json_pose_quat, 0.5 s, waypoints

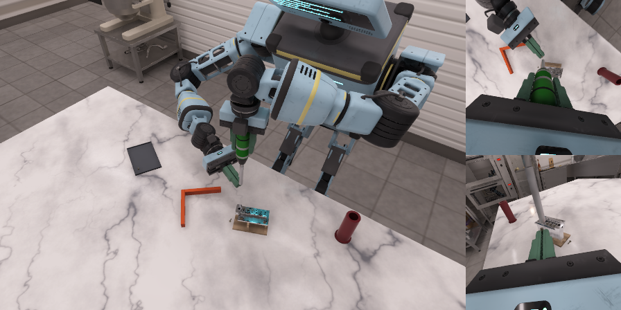R 506 -59 91, 34 92 -19, 94 -34 0, 2. L 516 -39 265, -1 -1 -100, -31 95 0, 35. Base. Camera 990 261 798, -58 -40 -71, -58 81 1
{"right": {"position": [0.506, -0.059, 0.091], "rotation": [0.363, -0.633, -0.444, -0.521], "gripper": 0.002}, "left": {"position": [0.516, -0.039, 0.265], "rotation": [0.004, 0.156, -0.988, 0.003], "gripper": 0.035}, "base": [0.000, 0.000, 0.000]}

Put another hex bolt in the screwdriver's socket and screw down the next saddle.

{"right": {"position": [0.507, -0.052, 0.093], "rotation": [0.361, -0.632, -0.446, -0.521], "gripper": 0.000}, "left": {"position": [0.516, -0.039, 0.266], "rotation": [0.005, 0.158, -0.987, 0.004], "gripper": 0.000}}
